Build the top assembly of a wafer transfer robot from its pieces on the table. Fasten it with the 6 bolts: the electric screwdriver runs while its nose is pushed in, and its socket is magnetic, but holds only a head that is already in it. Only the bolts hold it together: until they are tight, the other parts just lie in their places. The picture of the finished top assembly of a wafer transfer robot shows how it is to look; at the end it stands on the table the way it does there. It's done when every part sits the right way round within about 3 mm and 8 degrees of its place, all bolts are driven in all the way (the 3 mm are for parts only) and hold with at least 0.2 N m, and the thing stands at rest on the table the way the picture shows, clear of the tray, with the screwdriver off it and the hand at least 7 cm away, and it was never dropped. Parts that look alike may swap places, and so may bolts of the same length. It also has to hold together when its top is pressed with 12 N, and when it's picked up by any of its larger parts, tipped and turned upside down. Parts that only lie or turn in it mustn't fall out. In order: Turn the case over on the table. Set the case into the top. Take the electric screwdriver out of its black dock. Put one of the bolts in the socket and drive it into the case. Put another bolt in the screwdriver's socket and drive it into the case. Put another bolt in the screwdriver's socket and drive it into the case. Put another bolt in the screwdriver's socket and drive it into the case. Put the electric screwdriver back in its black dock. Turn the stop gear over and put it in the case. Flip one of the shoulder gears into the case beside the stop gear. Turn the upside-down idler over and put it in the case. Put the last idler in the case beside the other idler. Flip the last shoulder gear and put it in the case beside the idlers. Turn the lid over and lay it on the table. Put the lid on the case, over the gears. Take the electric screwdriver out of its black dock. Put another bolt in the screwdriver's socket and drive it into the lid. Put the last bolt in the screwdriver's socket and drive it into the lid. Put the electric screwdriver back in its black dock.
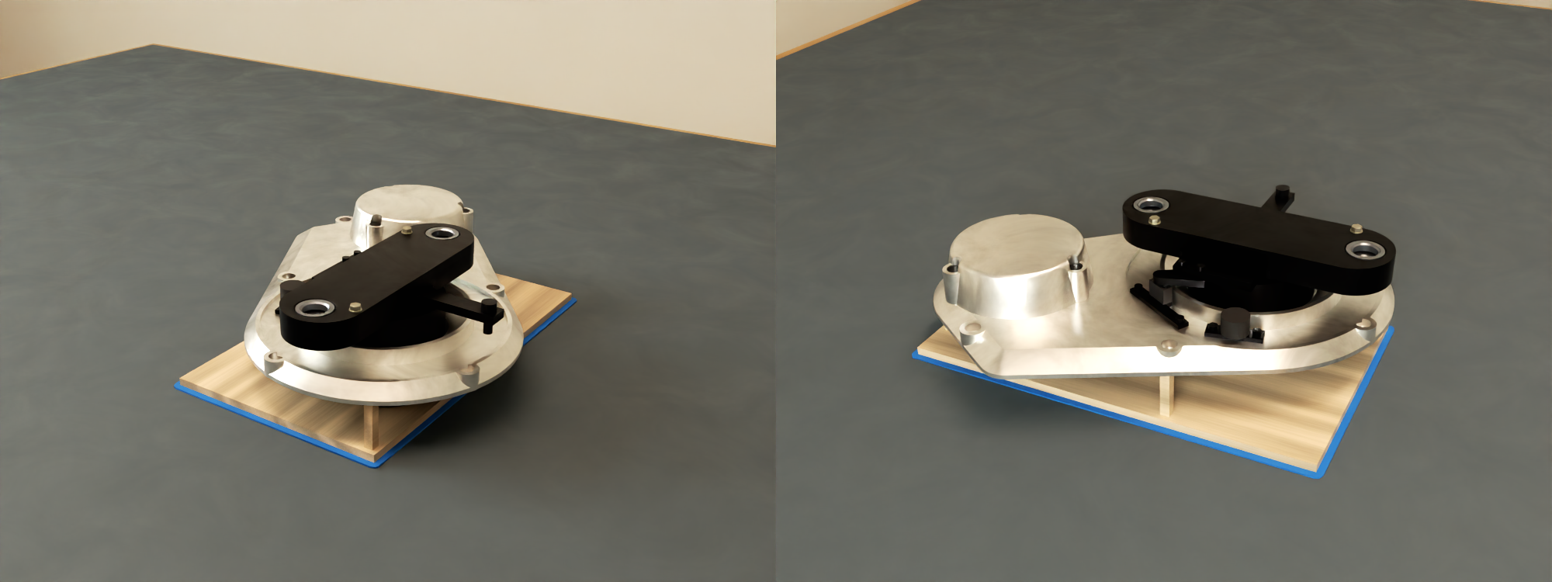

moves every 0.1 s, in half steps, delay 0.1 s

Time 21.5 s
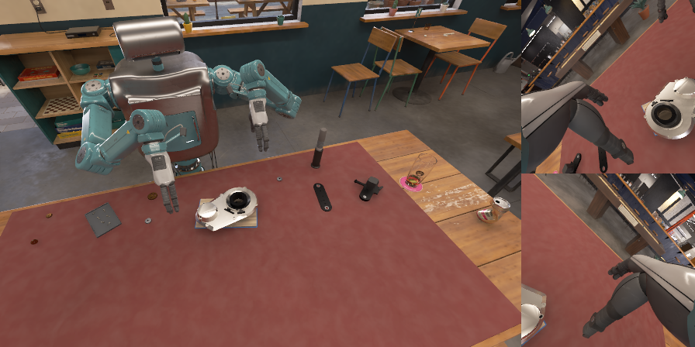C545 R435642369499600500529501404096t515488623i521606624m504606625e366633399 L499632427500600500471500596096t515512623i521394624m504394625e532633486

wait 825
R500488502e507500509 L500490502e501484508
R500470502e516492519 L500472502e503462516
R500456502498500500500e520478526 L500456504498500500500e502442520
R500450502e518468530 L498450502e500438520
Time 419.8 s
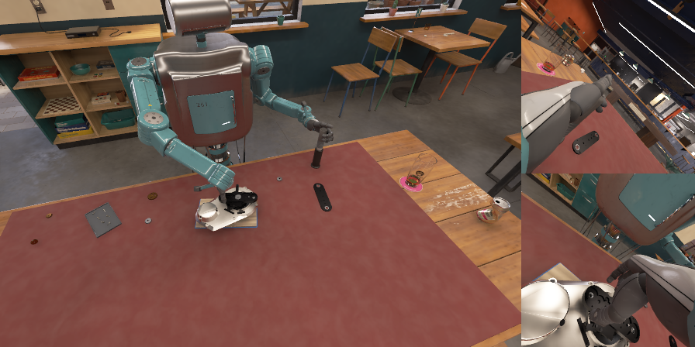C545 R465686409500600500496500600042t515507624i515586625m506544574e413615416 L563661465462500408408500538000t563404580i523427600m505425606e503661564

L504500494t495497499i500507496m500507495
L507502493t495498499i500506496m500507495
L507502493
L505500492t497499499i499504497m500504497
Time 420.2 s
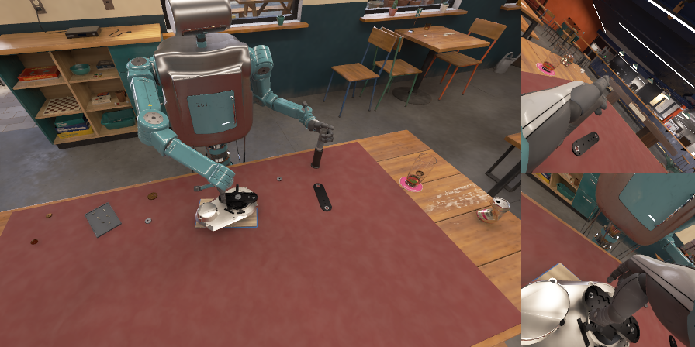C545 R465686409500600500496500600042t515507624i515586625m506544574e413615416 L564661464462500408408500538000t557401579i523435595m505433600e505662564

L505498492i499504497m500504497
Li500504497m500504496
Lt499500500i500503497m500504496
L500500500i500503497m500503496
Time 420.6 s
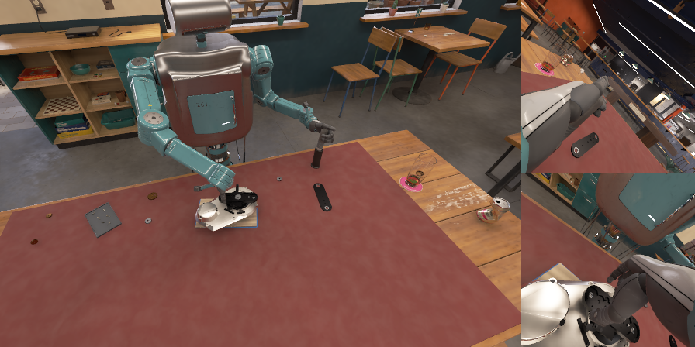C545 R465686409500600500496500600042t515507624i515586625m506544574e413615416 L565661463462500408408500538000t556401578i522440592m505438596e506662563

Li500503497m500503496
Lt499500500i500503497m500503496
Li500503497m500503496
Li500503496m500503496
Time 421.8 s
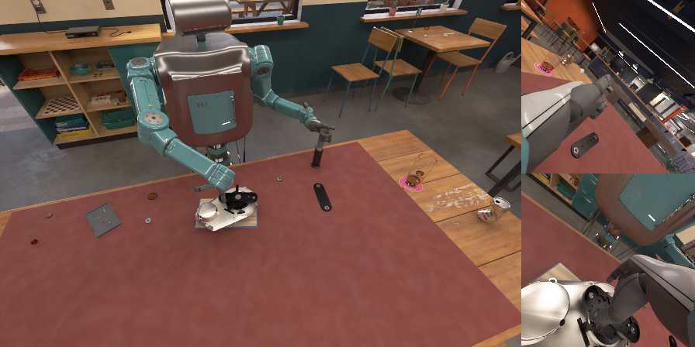C545 R465686409500600500496500600042t515507624i515586625m506544574e413615416 L565661463462500408408500538000t563403579i522447583m505447583e506662563

Li500502496m500502496
hold
Li500502496m500502496
hold
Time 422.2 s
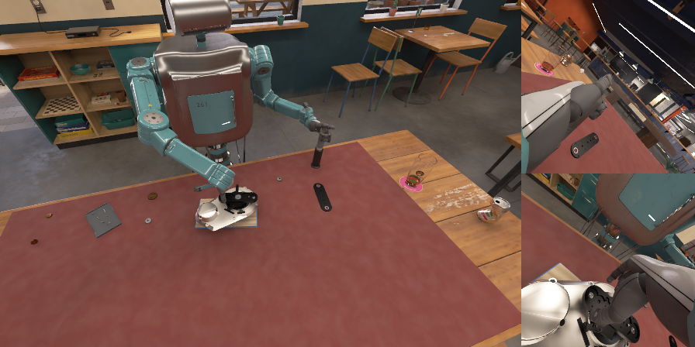C545 R465686409500600500496500600042t515507624i515586625m506544574e413615416 L565661463462500408408500538000t564404579i522448582m505448582e506662563

Li500502496
Lm500502496
hold
Li500502496
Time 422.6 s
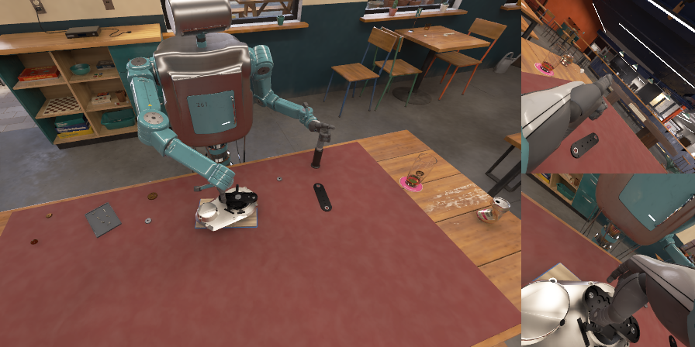C545 R465686409500600500496500600042t515507624i515586625m506544574e413615416 L565661463462500408408500538000t564404579i522450581m505450581e506662563

Lm500501496
hold
Lm500501496
hold
hold
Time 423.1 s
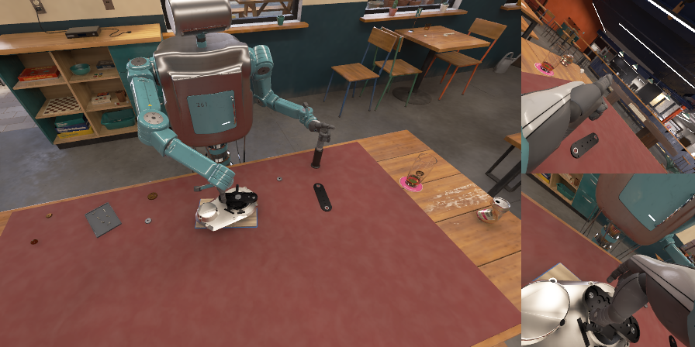C545 R465686409500600500496500600042t515507624i515586625m506544574e413615416 L565661463462500408408500538000t565404579i522451580m505450581e506662563

hold
hold
Lm500501496
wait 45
L502492500e511490511
L502478500e522482522
L502456500500500498500i500501496m500501496
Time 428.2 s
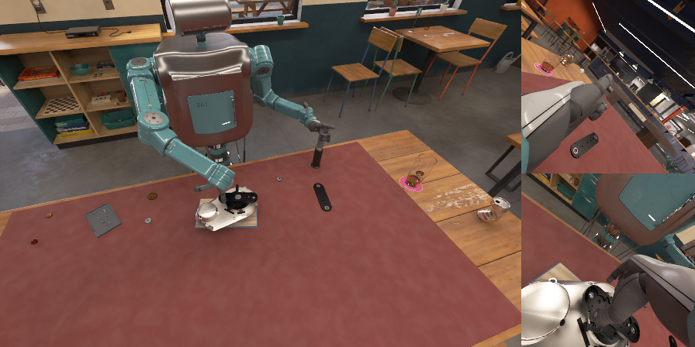C545 R465686409500600500496500600042t515507624i515586625m506544574e413614416 L565660463462500408408500538000t565404579i522451580m505451580e507662564

L502434500
L500414500i500501496m500501496e560446551
L500402502
L500398502m500501496
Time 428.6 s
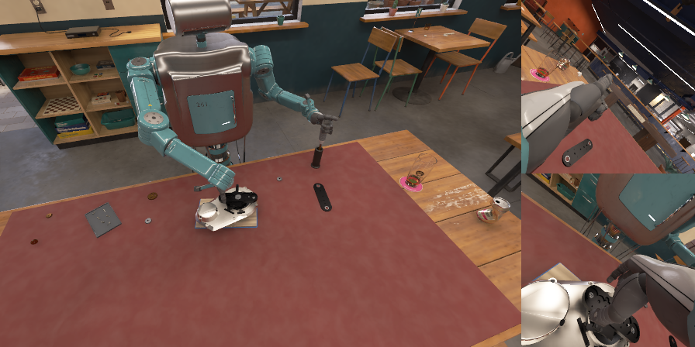C545 R465686409500600500496500600042t515507624i515586625m506544574e413615416 L565648463462500408408500538000t565405579i522452580m505452579e515654571

L500398500i500501496
L498406498
L498420498m500501496e578358529
L498446498i500501496
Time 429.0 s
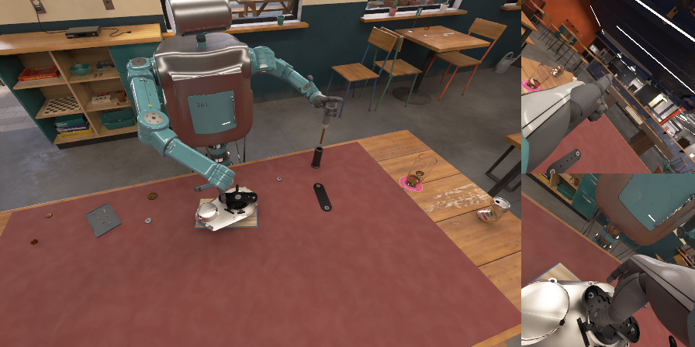C545 R465686409500600500496500600042t515507624i515586625m506544574e413615416 L566627463462500408408501538000t565405579i522452579m505453579e534630583

L500474498
Lm500501496
Li500501496
hold
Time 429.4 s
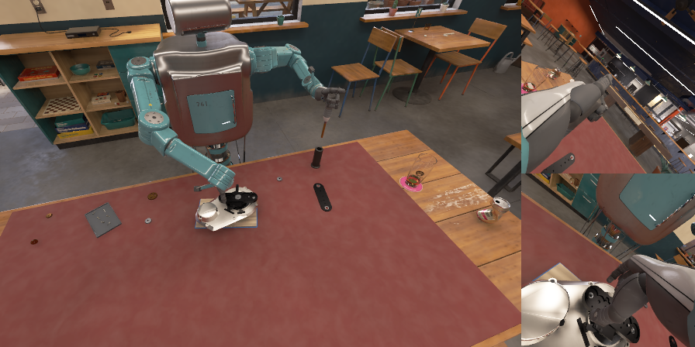C545 R465686409500600500496500600042t515507624i515586625m506544574e414614417 L565619462462500408408500538000t565405579i522453579m505453578e540616584

hold
Lm500501496
hold
hold
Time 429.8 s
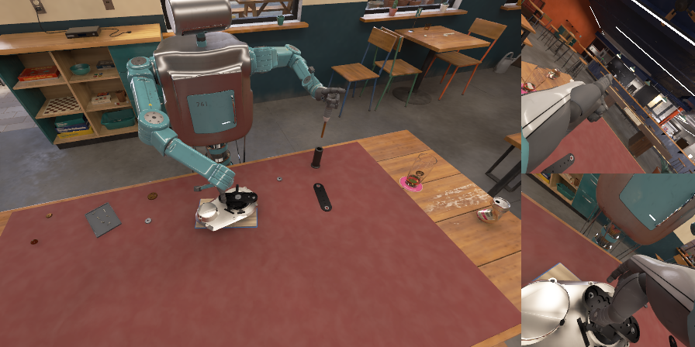C545 R465686409500600500496500600042t515507624i515586625m506544574e414614417 L565619463462499408408501538000t565405579i522454579m505454578e540617584

hold
Li500501496m500501496
hold
hold
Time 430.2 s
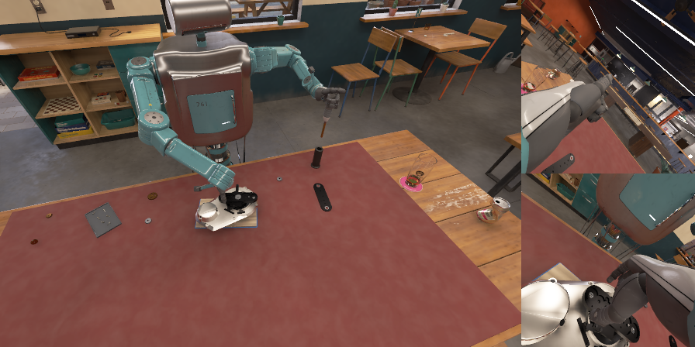C545 R465686409500600500496500600042t515507624i515586625m506544574e414614417 L565619463462499408408501538000t565405579i522454578m505455578e540617584

Lm500500495
hold
hold
R500494500
R500480500
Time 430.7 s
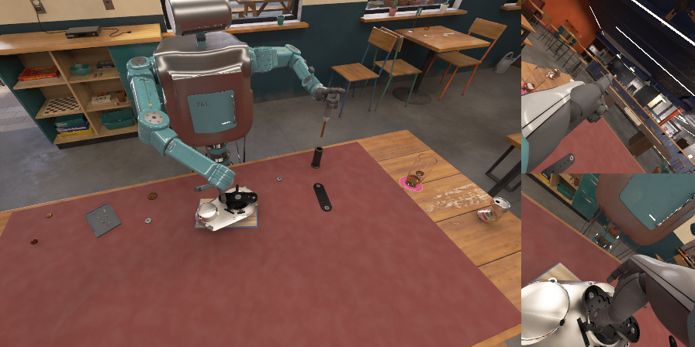C545 R465686409500600500496500600042t515507624i515586625m506544574e414614417 L565619463462499408408501538000t565405579i522455578m505455577e540617584

R500466500
R500464500
R498470500
hold
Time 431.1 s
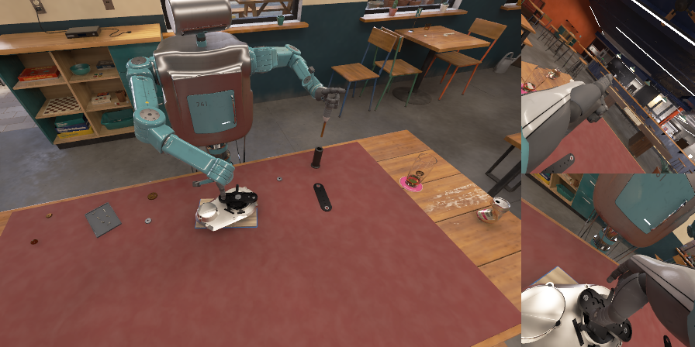C545 R465680409500600500496500600042t515507624i515586625m506544574e412611415 L565619463462499408408501538000t565405579i522455578m505455577e540617584

R500496500
hold
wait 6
B500497500
B500486499
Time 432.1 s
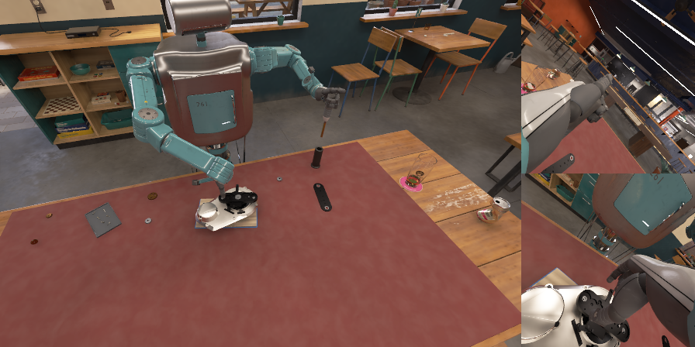C545 R465679409500600500496500600042t515507624i515586625m506544574e411610415 L565619463462500408408501538000t565405579i522455578m505455577e540617584

B499471498
Lm500500496 B499458498
B499454497
B499458497
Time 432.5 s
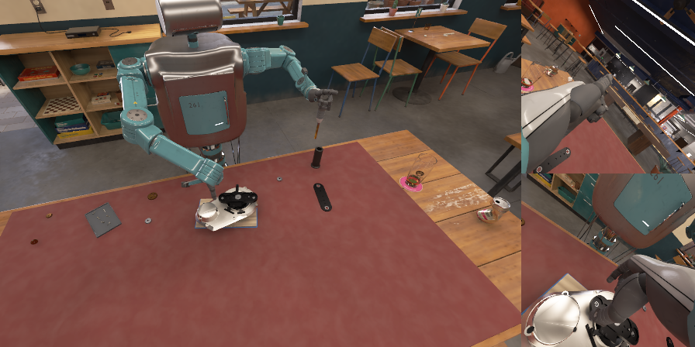C545 R454679406499600500496500600042t515507624i515586625m506544574e400610412 L554619459461499408408501539000t565405579i522455578m505455577e530617581

B499471498
B499488500
hold
hold
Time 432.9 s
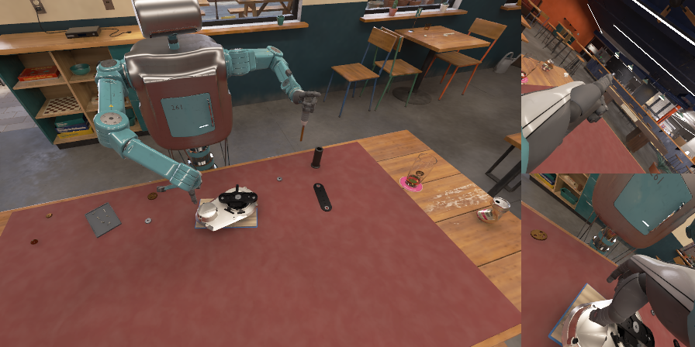C545 R440679402500600500497500600042t515507624i515586625m506544574e386610409 L540619454461500408408501539000t565405579i522455578m505455577e517617577

hold
L496498500
hold
hold
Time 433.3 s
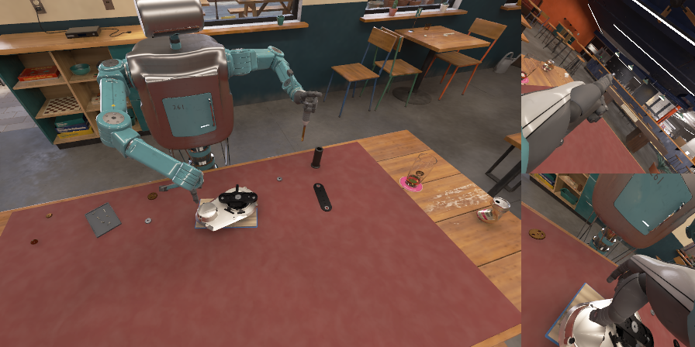C545 R441679402500600500497500600042t515507624i515586625m506544574e387610409 L542619455461500408408501539000t565405579i522455578m505455577e518617577

hold
hold
hold
hold
